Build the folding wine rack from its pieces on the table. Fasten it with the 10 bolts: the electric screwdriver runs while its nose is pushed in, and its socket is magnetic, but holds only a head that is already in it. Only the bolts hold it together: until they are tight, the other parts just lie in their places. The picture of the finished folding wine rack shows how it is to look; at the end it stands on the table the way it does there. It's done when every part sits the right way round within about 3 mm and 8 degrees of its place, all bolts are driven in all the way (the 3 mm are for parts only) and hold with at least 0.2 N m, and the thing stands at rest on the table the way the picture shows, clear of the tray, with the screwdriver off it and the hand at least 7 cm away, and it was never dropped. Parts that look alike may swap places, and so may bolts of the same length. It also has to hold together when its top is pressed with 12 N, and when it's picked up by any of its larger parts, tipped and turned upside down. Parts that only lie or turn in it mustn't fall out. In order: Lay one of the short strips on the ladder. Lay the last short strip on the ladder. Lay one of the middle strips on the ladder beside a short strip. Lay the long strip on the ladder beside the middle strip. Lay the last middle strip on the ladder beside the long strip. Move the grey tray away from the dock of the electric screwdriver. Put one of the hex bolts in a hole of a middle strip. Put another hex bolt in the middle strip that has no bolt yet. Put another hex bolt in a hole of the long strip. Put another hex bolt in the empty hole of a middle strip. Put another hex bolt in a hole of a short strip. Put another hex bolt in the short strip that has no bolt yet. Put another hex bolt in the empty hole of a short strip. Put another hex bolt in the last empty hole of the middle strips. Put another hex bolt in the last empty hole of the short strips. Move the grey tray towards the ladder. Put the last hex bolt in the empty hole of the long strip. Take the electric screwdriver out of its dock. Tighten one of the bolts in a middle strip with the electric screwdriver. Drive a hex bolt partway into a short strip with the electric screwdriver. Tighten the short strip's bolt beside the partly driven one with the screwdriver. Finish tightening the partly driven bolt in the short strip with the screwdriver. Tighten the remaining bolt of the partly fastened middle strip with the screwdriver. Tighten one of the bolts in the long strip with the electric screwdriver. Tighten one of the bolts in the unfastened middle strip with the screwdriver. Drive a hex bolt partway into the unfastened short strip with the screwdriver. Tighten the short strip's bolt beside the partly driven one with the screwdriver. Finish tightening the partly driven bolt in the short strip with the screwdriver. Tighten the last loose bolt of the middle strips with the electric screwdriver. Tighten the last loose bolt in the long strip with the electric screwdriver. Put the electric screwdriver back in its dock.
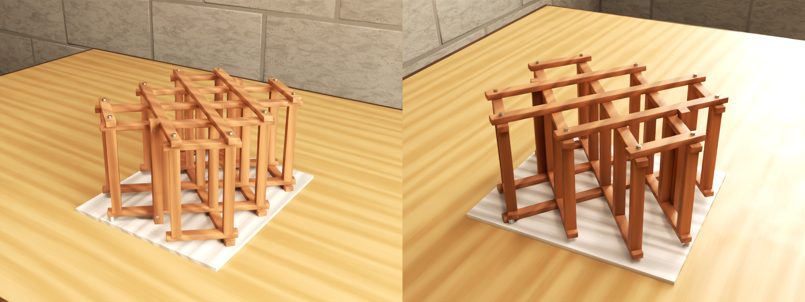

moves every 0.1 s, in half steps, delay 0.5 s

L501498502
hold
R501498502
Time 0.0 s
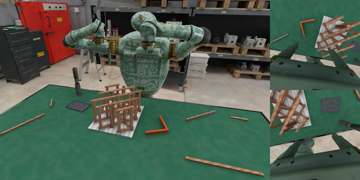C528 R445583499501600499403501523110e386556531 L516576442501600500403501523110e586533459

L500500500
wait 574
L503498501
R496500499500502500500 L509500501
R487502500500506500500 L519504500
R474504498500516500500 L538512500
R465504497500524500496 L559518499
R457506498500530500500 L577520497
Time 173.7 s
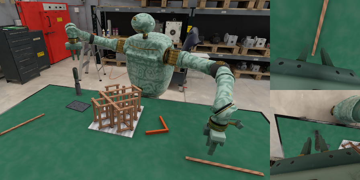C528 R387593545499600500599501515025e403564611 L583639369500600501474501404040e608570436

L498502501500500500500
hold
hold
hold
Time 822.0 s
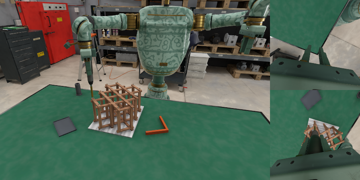C528 R442577437502600499475501597034e426523508 L638548446500600499504501600026e676510505

R501506502
R499508503
R500510500
R500512500
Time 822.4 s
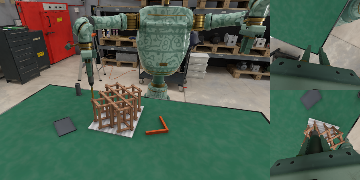C528 R442579437502600499475501597034e426524508 L638548445500600499504501600026e676510505

hold
R499508503
R498508501
hold
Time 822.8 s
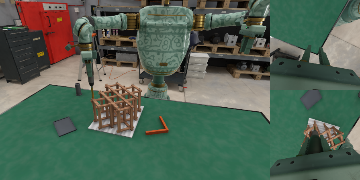C528 R443579437502600499475502597034e426524508 L639548446500600499504501600026e676510505

R500508500
hold
hold
R500506500
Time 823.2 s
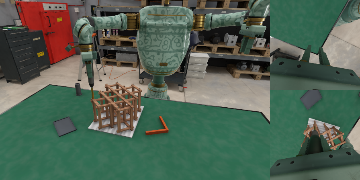C528 R443580437502600499475502597034e426524508 L639548446500600499504501600026e676510505

hold
R500508500
hold
R498508501
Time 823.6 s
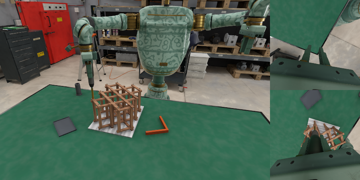C528 R443581437502600499475501597034e426524508 L639548446500600499504501600026e676510505

hold
R498508501
hold
hold
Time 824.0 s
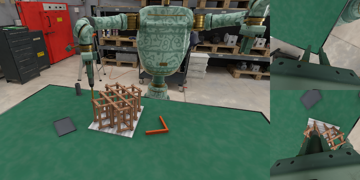C528 R443581437502600499475501597034e426524508 L639548446500600499504501600026e676510505

hold
hold
R499508503
hold
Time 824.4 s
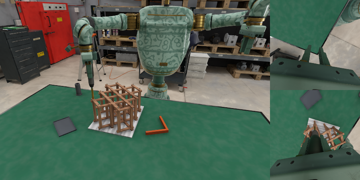C528 R443581437502600499475501597034e426524508 L639548446500600499504501600026e676510505

R501508502
hold
hold
R501508502
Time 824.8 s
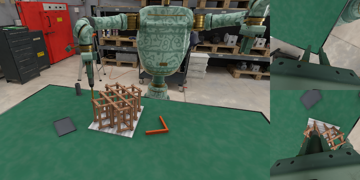C528 R443581437502600499475501597034e426524508 L639548446500600499504501600026e676510505

R501508502502500499500
hold
R499508503
hold
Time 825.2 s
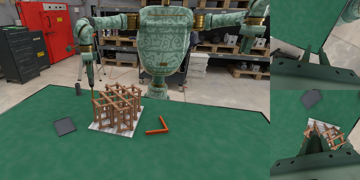C528 R443581437502600499475502597034e426525508 L639548446500600499504501600026e676510505

hold
hold
hold
hold
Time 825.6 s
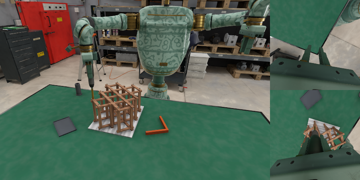C528 R443581437502600499475501597034e426525508 L639548446500600499504501600026e676510505

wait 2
R499504503
R499500503502498499500
R499498503502494499500
R499496503502492499500
R499494503500494500500
R500492500
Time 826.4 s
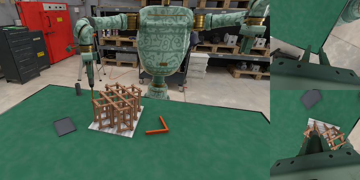C528 R443581437502600499475501597034e426525508 L639548446500600499504501600026e676510505

R500490500
R500488500
R501490502
R501494502
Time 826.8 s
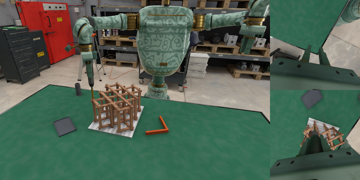C528 R443580437503600499471501596034e426524508 L639548445500600499504501600026e676510505

hold
hold
hold
hold
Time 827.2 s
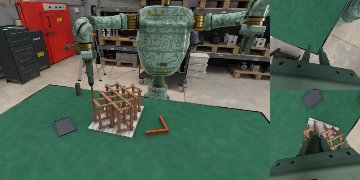C528 R442579437502600499471501596034e426524508 L638548446500600499504501600026e676510505

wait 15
R500488500
R500478500
R518468492
R544462479e519478470
R567470461
R579482446
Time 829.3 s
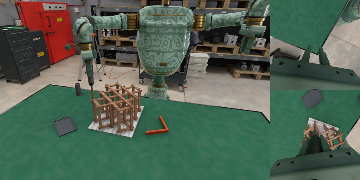C528 R442579437502600499471501596034e426523508 L638548445500600499504501600026e676510505

R583492440
R581494441
R577500447
R573504454
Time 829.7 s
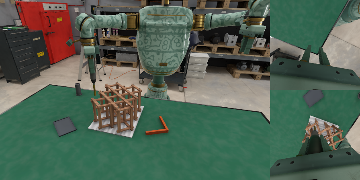C528 R450572432502600500471501596034e430520502 L638548446500600499504501600026e676510505

R558508466
R544508475
R525508485500500500500
R511508496
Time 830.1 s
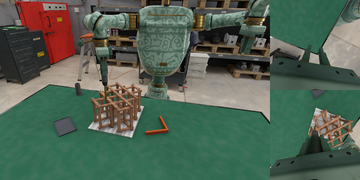C528 R468571420502600500471501596034e444519488 L638548445500600499504501600026e676510505

hold
R501500502
hold
hold
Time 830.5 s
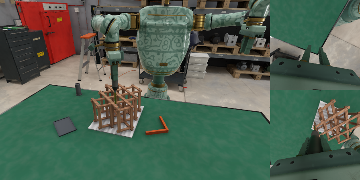C528 R478573414502600500471501596034e451520483 L639548445500600499504501600026e676510505

hold
hold
hold
hold
hold
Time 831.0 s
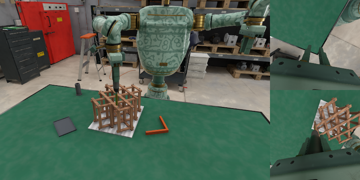C528 R478575414502600500471501596034e453521482 L638548445500600499504501600026e676510505

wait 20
R501496502500498500500
R501496502500496500500
R501496502500490500500
R501498502500482500500
R501498502500476500500
R501498502500470500500
R501498502500468500500
R502498499500468500500
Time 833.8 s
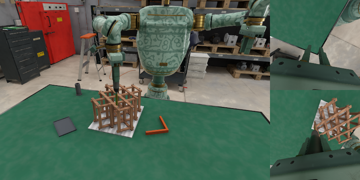C528 R478575414502600500467500594034e453521482 L638548445500600499504501600026e676510505

R502498499500472500500
R500498500500476500500
R498498501500482500500
R501498502500488500500
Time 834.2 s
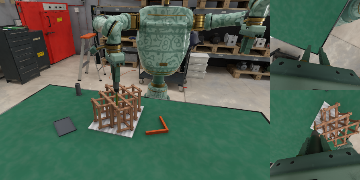C528 R478575414502600501451500587034e453520481 L638548445500600499504501600026e676510505

R501498502498494501500
hold
hold
hold
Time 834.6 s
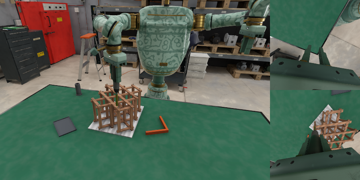C528 R478575413502600501434500575034e454519481 L639548445500600499504501600026e676510505

hold
hold
R501496502500498500500
hold
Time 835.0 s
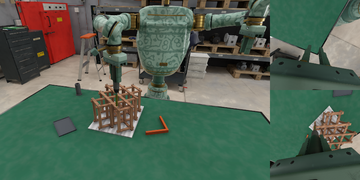C528 R478576413502600501432501573034e454520481 L638548445500600499504501600026e676510505

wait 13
R501498504
R504500507
R506502506
R508504506
R506504506
R502502506
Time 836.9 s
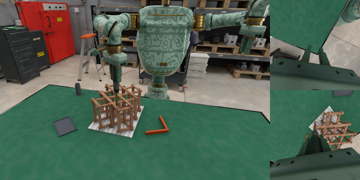C528 R479575413502600501431501572034e454519481 L638548445500600499504501600026e676510505

R499502504
R501502504
R501502502
R501502502
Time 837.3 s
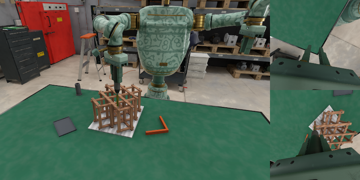C528 R480577414502600501431501572034e453520482 L638548445500600499504501600026e676510505

hold
R503500501
hold
hold
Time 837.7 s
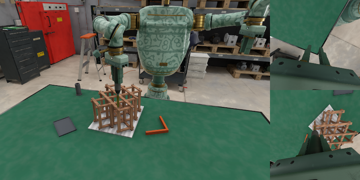C528 R480578415502600501431501572034e453521482 L638548445500600499504501600026e676510505

hold
hold
hold
hold
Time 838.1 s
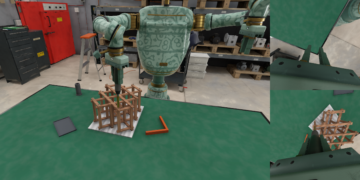C528 R480579415502600501431501572034e453521482 L638548445500600499504501600026e676510505

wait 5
R501496502499500498500
hold
R499498503
R496498501
hold
R499496498
hold
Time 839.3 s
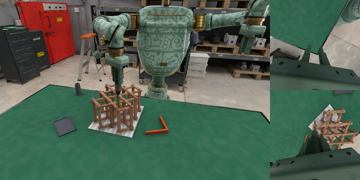C528 R480579415502600501431501572034e453521482 L638548445500600499504501600026e676510505

R502498499
R501500502
R501502502
R501504502
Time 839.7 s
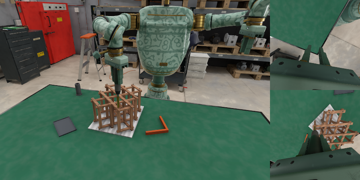C528 R480579415502600501431501572034e453521482 L639548446500600499504501600026e676510505

R501506502
R501508502
R501508502
hold
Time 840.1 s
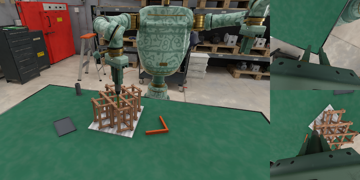C528 R480579415502600501431501572034e453521482 L639548446500600499504501600026e676510505

hold
R500508500
hold
hold
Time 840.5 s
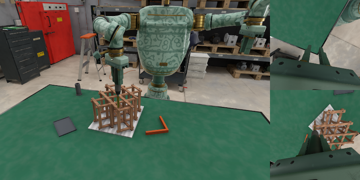C528 R480579415502600500431501573034e453522482 L639548446500600499504501600026e676510505

R500508500
hold
hold
R500508500
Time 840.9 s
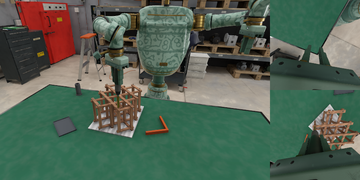C528 R480579415502600500431501573034e453522482 L639548446500600499504501600026e676510505

hold
hold
R500508500
hold
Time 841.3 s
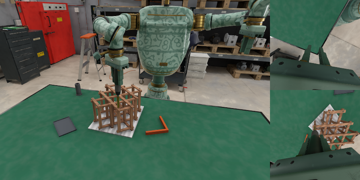C528 R480580415502600501431501573034e453522482 L639548446500600499504501600026e676510505

hold
R500508500
hold
R500510500
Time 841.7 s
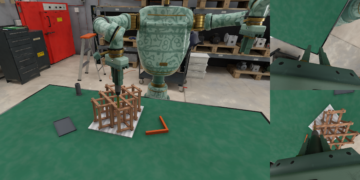C528 R480580415502600501431501572034e453522482 L639548446500600499504501600026e676510505

hold
hold
R498508501
hold
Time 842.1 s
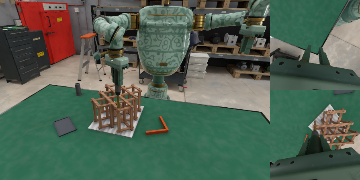C528 R480580415502600501431501572034e453522481 L639548446500600499504501600026e676510505

hold
R500508500
hold
hold
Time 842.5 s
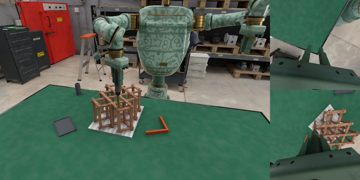C528 R480580415502600501431501572034e453522481 L639548446500600499504501600026e676510505

hold
hold
hold
hold
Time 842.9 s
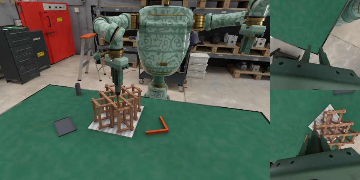C528 R480580415502600501431501572034e453522482 L639548446500600499504501600026e676510505

hold
hold
hold
hold
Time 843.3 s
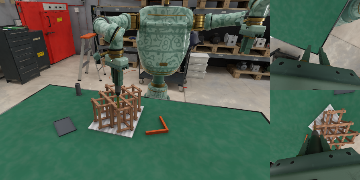C528 R480580415502600501431501572034e453522482 L639548446500600499504501600026e676510505

R500508500
hold
hold
R500508500
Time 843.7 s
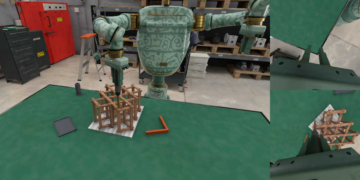C528 R480580415502600501431501572034e453522482 L639548446500600499504501600026e676510505

hold
hold
R501508502
hold
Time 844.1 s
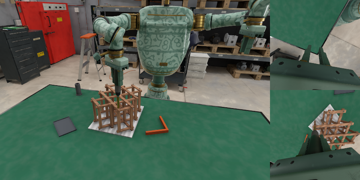C528 R480580415502600501431501572034e453522481 L639548446500600499504501600026e676510505

hold
R500508500
hold
hold
